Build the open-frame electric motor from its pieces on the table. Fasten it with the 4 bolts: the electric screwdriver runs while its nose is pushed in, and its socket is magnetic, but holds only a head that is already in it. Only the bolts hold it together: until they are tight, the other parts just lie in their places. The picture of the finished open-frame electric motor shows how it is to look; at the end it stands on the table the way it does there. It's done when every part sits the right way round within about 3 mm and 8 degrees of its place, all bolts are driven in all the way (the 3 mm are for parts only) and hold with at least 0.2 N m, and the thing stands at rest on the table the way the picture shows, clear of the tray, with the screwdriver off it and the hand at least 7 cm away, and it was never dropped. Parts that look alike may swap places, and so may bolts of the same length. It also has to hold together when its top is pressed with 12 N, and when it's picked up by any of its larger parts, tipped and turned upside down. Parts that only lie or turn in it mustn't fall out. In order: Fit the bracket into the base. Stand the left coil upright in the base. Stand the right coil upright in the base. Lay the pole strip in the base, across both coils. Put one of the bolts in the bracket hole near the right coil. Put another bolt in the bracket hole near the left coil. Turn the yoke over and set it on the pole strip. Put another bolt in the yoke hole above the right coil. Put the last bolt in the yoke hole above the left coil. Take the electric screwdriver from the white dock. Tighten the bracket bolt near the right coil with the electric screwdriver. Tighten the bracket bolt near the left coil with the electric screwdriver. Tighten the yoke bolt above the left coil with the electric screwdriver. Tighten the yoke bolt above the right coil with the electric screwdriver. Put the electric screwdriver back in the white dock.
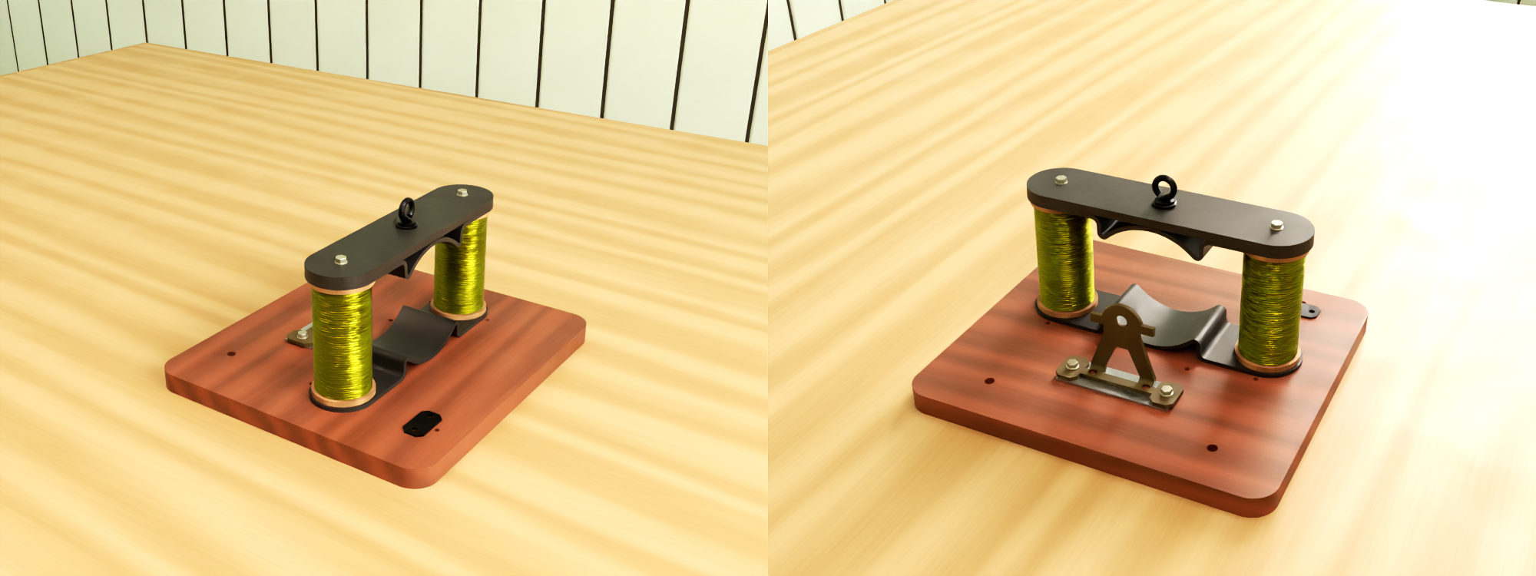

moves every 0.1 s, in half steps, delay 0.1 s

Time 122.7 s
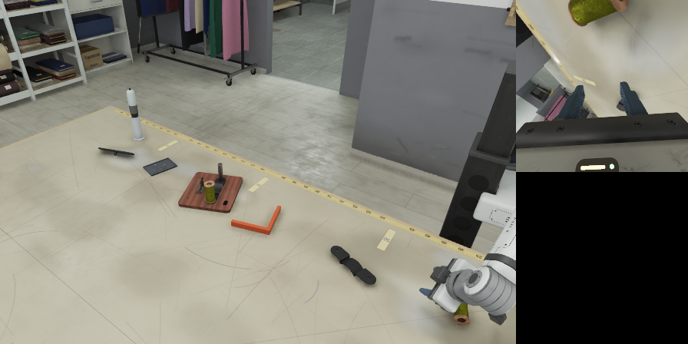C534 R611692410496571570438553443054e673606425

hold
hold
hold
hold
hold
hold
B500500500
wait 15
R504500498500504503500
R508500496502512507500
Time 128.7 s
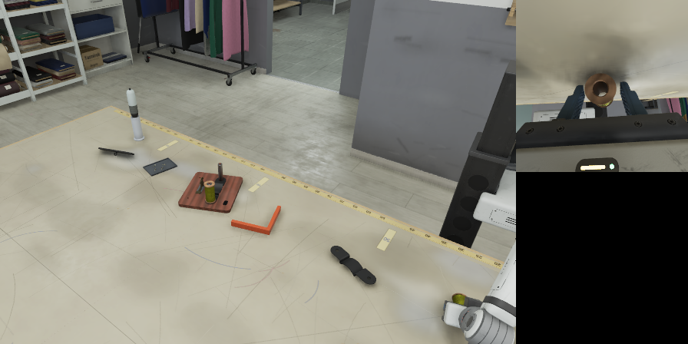C534 R633711403526565571406499535054e672624418

R500500500502500501460
R500500500502500501460
R500500500500500500460
R500500500500500500460
R500500500500500500460
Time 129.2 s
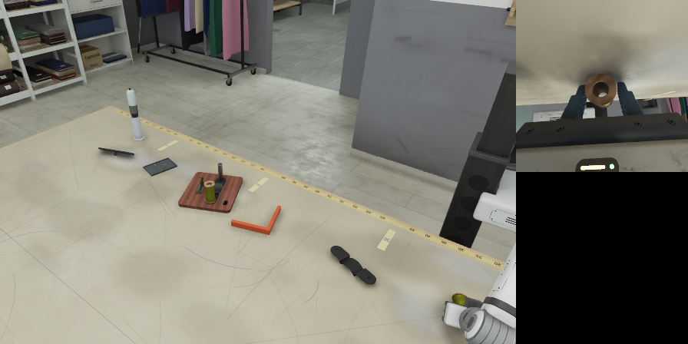C534 R633711403526565572406499535041e672624418

hold
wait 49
R500496500
R500490500
R500480503497496495500
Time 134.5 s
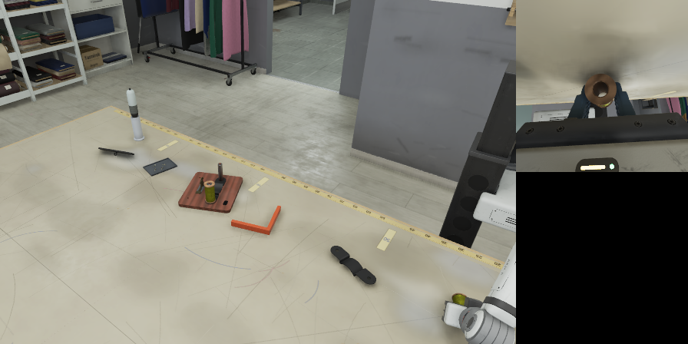C534 R633711403526565572406499535033e672624418

R501470506492488488500
R497466510484476482500
R494466516476464473500
R492466522471458466500
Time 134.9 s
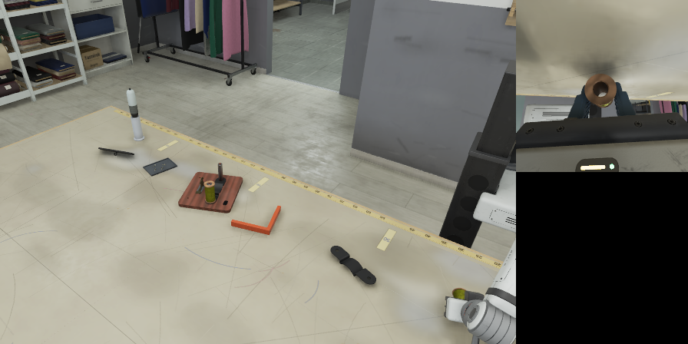C534 R633706404525567570404508526033e673617420

R492466522469454462500
R491468521468454461500
R491468521468452461500
R492470522468452461500
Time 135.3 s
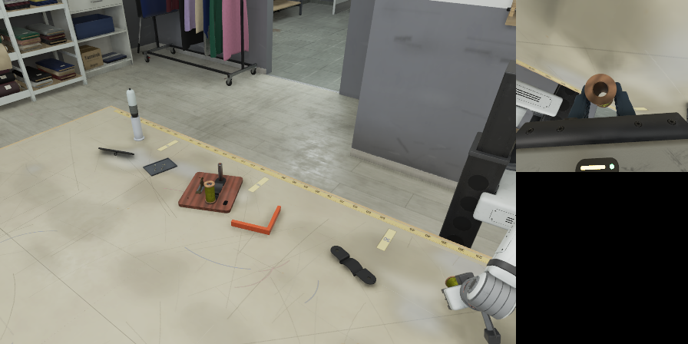C534 R631700409522575562407536490033e674604426

R492470522468452461500
R493468521468454461500
R495468519469454462500
R495468522469452462500
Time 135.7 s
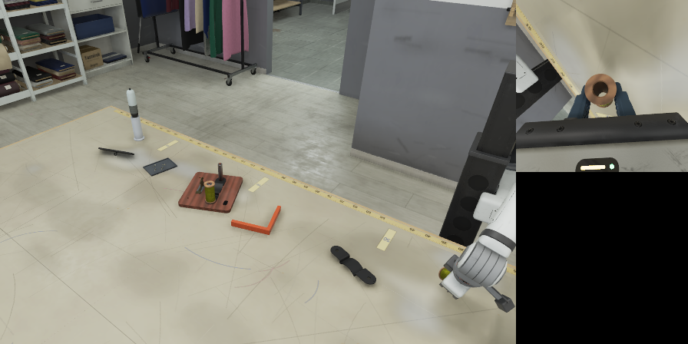C534 R629694413525582551431552450033e674595434

R495466522468452461500
R495466522468454461500
R495464522468452461500
R495464522468452461500
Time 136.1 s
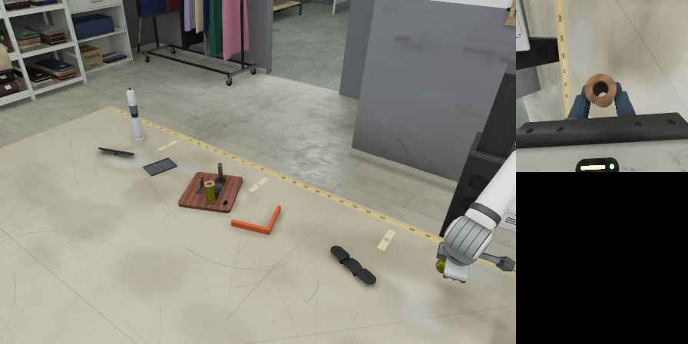C534 R628687418532585542468551420033e673589440

R495466525468452461500
R495468525468452461500
R495466525468452461500
R495466525469454462500
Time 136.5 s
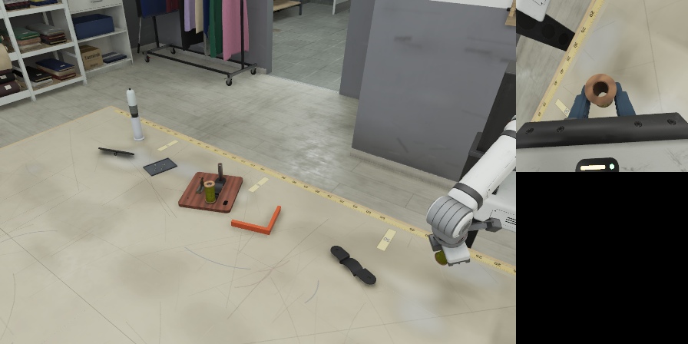C534 R627680423543583536512534407033e671587446

R497466526470456465500
R499472520476464470500
R499478514484474479500
R499488507492484488500
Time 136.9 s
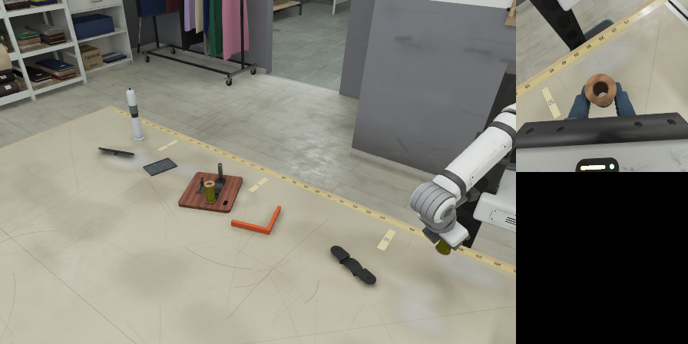C534 R626674427553578533546507412033e668588449

hold
hold
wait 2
R500498500498500499500
B499500500
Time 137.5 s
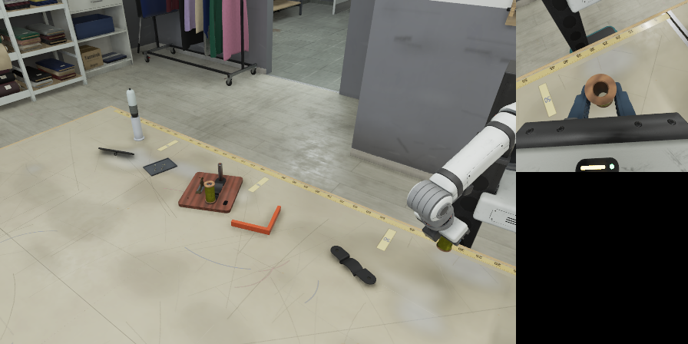C534 R626673428554576534552501415033e668588450

B496500500
B493500499
B490500499
B487500499
